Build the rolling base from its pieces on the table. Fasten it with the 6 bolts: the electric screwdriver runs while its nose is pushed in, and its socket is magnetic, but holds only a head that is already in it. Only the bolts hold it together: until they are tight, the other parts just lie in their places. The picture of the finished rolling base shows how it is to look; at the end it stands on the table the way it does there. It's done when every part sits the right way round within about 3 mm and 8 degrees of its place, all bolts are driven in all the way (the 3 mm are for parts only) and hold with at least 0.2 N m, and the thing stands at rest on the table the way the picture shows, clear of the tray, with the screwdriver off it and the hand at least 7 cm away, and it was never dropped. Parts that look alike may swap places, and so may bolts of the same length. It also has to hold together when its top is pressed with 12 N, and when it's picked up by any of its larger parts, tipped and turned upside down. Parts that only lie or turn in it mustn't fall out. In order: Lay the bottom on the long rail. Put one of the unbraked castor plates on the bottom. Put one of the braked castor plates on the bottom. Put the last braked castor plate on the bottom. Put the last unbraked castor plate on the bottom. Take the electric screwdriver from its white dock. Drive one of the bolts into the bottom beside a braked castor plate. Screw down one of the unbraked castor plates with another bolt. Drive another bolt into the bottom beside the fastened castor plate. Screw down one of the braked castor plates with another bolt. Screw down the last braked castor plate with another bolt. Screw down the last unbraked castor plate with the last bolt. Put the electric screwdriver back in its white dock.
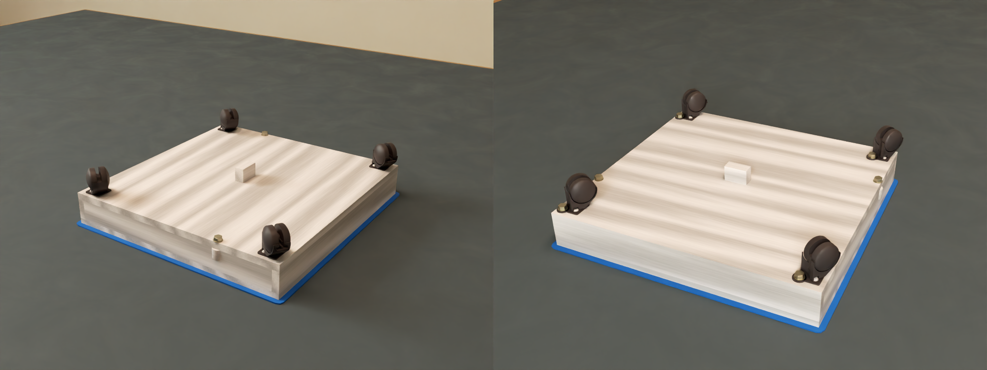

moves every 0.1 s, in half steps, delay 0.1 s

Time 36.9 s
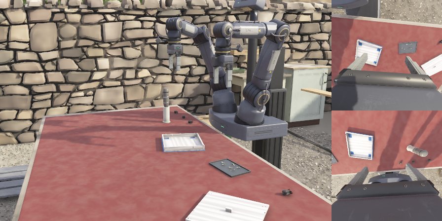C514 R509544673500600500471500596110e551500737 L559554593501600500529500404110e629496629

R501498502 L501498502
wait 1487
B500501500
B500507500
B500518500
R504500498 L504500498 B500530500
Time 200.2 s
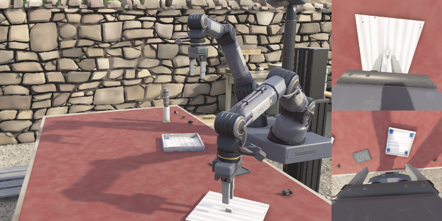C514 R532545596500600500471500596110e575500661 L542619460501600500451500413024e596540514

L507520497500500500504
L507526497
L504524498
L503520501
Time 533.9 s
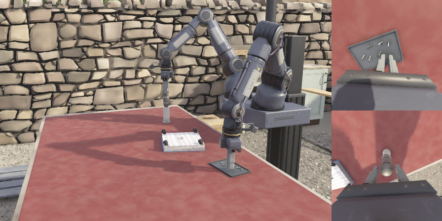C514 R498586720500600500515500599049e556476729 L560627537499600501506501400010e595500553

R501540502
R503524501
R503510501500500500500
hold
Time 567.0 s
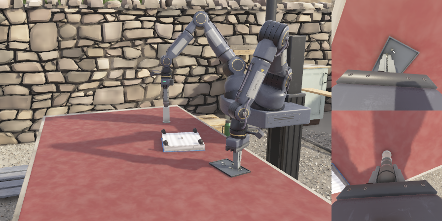C514 R498595720500600499515501599036e550479728 L568630544500600500435500424002e599500551

R501456502 L494460511502494499500
R503432501 L480452529507478497500
R502418499 L466450549514462491500
R500410500 L452448562517450490500
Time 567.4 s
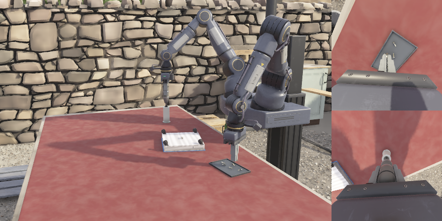C514 R498585720500600500515500599036e555476729 L565623548501600503443504418002e601496554

R500404496 L444444570518444487500
R505408487496496502500 L443446573518444483500
R512424468493492503500 L442448575518442481500
R521458437485486507500 L441454578517442479500
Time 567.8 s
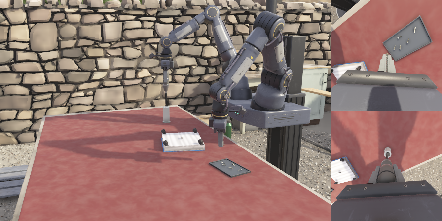C514 R498566718499600498513502599036e566471731 L553611563508598518482519404002e597492559

R529486411479480512500 L439462582516440477500
R533502401475476514500 L436474581514440474500e449520517
R536506397476476515500 L435482583514440469500
R535508395476476515500 L435494583513440467500
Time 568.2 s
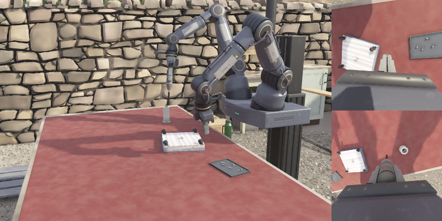C514 R504564699492598482497518598036e573469733 L539604580515593534530528409002e588493564

R536508397477476517500 L437504582513442465500
R537506395478476519500 L438512580511442462500
R539504394478476519500 L438518580510444460500
R537504395478478519500 L441518578508448461500
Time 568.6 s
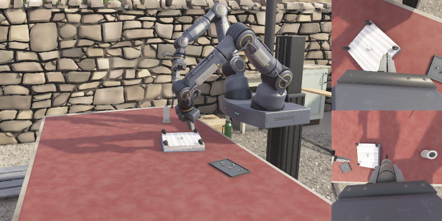C514 R512566677484592465477531592036e576468733 L524605597521584549572521433002e573501570

R536506397477478522500 L447516571507454464500
R536506397478478524500 L461512553504466471500
R537508399480480523500 L475508536502478481500
R530510409483482521500 L488502517500490491500
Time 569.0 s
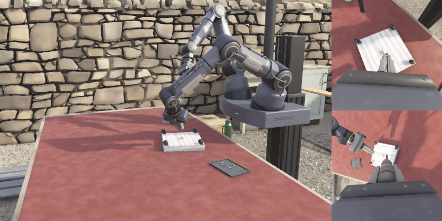C514 R519568655478582448457540581036e573469731 L514609610525576560591503458002e561513576

R522514424486486518500
R509522439490492511500
R498530453
R490530465
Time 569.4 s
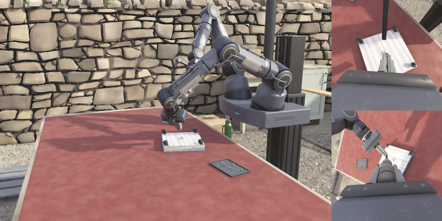C514 R522572639474575439446541573036e563471725 L513609612525576560592500461002e559514578

R492524477
R498512490
hold
hold
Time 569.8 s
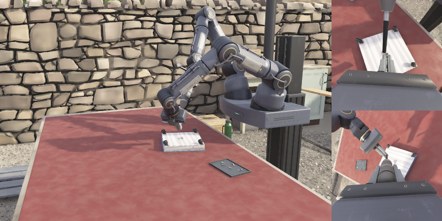C514 R521577635474575439446541573036e556474718 L513609612525576560592500461002e559514578

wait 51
R504498500
R509502500
R513506500
R513508500
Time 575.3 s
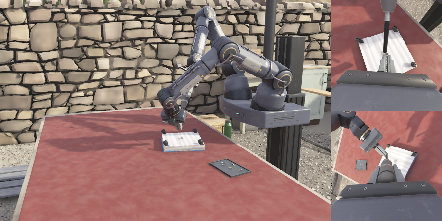C514 R522578635474575439446541574036e556474718 L513609612525576560592500461002e559514578

R511508499
R505506497
R503502496
R501500497
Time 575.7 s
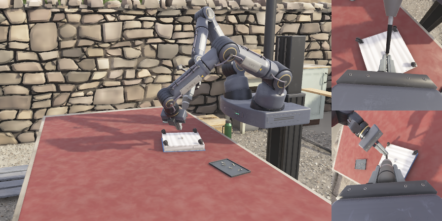C514 R523580635474575439446541574036e555474717 L513609612525576560592500461002e559514578

L503496501
R506500499498498501500
hold
R499500503
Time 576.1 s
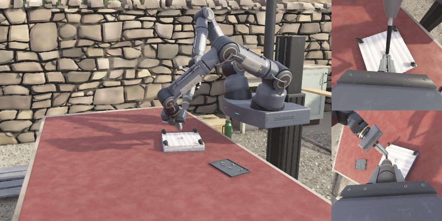C514 R523580634474574439446541573036e554475717 L513609611525576560592500461002e559514578

R494498501
R496494497
R503494492
R509498496
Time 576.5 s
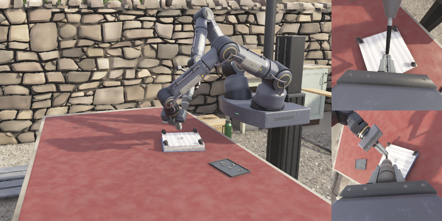C514 R523580634475575439446541573036e554475717 L513609611525576560592500461002e559514578

R507502501497504499500
R500502504492514488500
R495498503490524478500
R496494497489528476500
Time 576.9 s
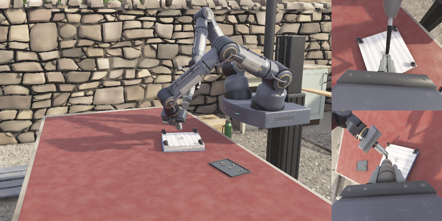C514 R523580635474574438453546575036e554475717 L513609611525576560592501461002e559514578

R503492492490530478500
R504496494490530478500
R504500498487530477500
R501502502487528477500 L502498504
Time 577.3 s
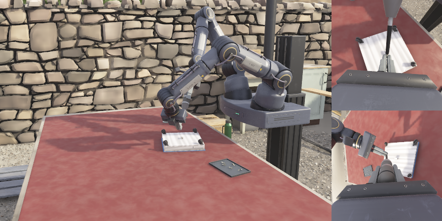C514 R523580634474575439480557580036e555474716 L513609611525576560592501461002e559514578

R501500502487528477500
R502498499489530476500
R502498499489530476500
R502498499489528476500
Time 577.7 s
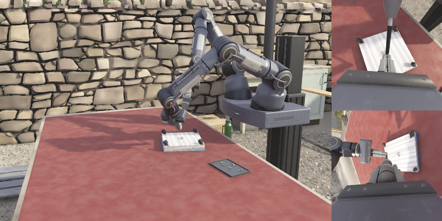C514 R523580634474575439508565576036e553476718 L513608612525576560592501460002e559514578

R503498501489528476500
R503498501490528478500
R503498501490528478500
R500498500489528476500
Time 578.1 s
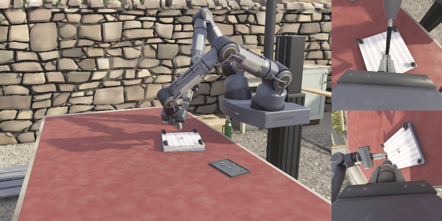C514 R523580634474575439534567567036e552476719 L513609612525576560592500461001e559514578

R502498499490526478500
R502498499495514489500
hold
R503498501500500500500
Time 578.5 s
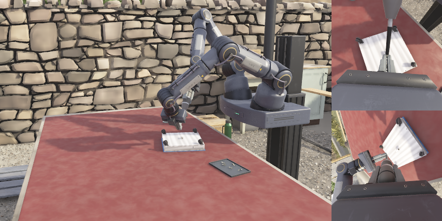C514 R523580634474575439551565557036e551477719 L513609611525576560592500461002e559514578

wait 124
L503500501500498500514
L503500501500498500508
hold
hold
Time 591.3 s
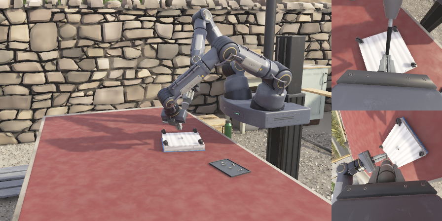C514 R523580634474575439551564557036e552477719 L513609612525576560592500461002e559514577

hold
hold
R501496502
R505486511 L500490491501502502500
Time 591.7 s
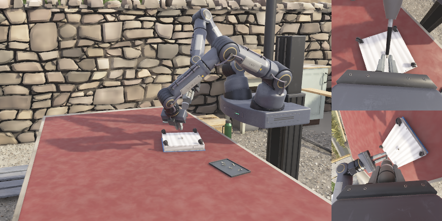C514 R523580634474575439551564557036e552477719 L513609612525576560592500461009e559514577

R508474523501498502500 L497476479
R504470542509492505500 L512480464497508508500
R493476561519484507500 L531496453492514517500
R484476576527476510500e571468491 L545506441491520519500
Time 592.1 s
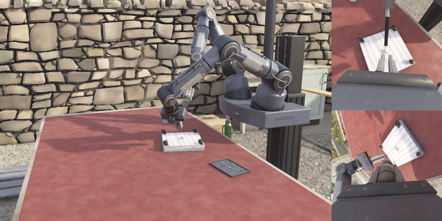C514 R524577639475576440549563560036e559472720 L513606607525577559591503459009e561512576

R476478591532468512500 L552510436490522522500
R471482595538464511500 L553512433489524523500
R470484582539460508500 L554514431487526524500
R470488554536460507500 L554514431486528522500
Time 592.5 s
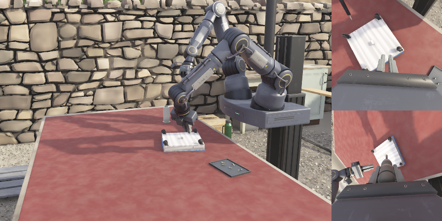C514 R519573656481587454529550582036e572467721 L524608594520584550582513445009e569505570

R471496522536458505500 L554514431487528519500
R471504489537456503500 L556514430487528519500
R469512457535456499500 L557512429485528520500
R468516431532454498500 L557512429484528518500
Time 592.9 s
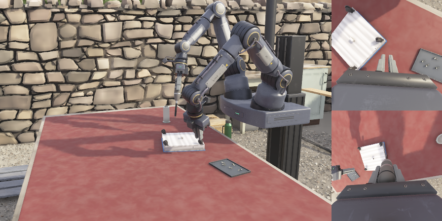C514 R513572662489596474499526597036e569467714 L535611579516591538566519428009e578499566

R469518420529456495500 L555512433485528516500
R473522422526460494500 L555512433485530516500
R481528445516472497500 L555510433484530514500
R490532469508484498500 L556508430484530514500
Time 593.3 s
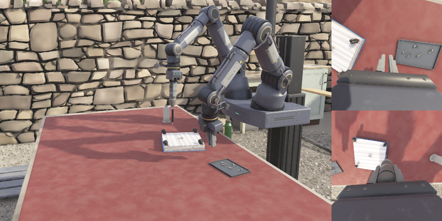C514 R506577646498600495468504595036e557475692 L547614564510596525546518413009e588495562

R497534493 L555508433484528512500
R501528502 L555510433484528512500
R502514504500500500500 L555512433481530511500
L550516437483528510500
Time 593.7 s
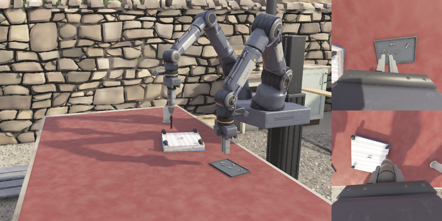C514 R504584642499600499461501592036e553480685 L559617549504599512525511404009e596493558

L540526448485524507500
L530536464489516505500
L515540484
R502496504 L505532497
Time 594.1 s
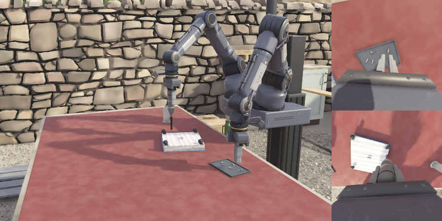C514 R504585642499600499461500592036e553481685 L567623537500600501507501400009e600495555

hold
hold
hold
hold
